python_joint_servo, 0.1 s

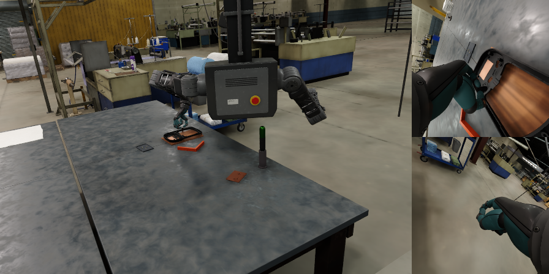R joints 24 33 -2 74 28 -58 5, 647 -492 64, 8 -1 -100, 98 -20 8, 0, tips 33 78 94, 28 110 122, 6 40 64, -10 38 59. L joints 93 46 -125 79 99 -94 135, 469 382 73, -32 -29 -90, 41 -90 14, 4, tips 16 -32 106, 18 -59 107, 7 -44 66, -10 -42 58. Torso joints 341. Base. Camera -1515 79 772, 93 7 -36, 5 -100 -8
right.servo_j([0.423, 0.576, -0.034, 1.291, 0.486, -1.010, 0.087])
right.gripper.move(0.000)
right.move_thumb(0.033, 0.078, 0.094)
right.move_index(0.028, 0.110, 0.122)
right.move_middle(0.006, 0.040, 0.064)
right.move_ring(-0.010, 0.038, 0.059)
left.servo_j([1.626, 0.798, -2.186, 1.381, 1.720, -1.649, 2.356])
left.gripper.move(0.004)
left.move_thumb(0.016, -0.032, 0.106)
left.move_index(0.018, -0.059, 0.107)
left.move_middle(0.007, -0.044, 0.066)
left.move_ring(-0.010, -0.042, 0.058)
torso.move(0.341)
base.move(0.000, 0.000, 0.000)

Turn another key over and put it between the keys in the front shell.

right.servo_j([0.422, 0.576, -0.034, 1.291, 0.486, -1.008, 0.086])
left.servo_j([1.619, 0.694, -2.169, 1.403, 1.626, -1.601, 2.441])
left.gripper.move(0.006)
left.move_thumb(0.016, -0.031, 0.106)
left.move_index(0.018, -0.061, 0.107)
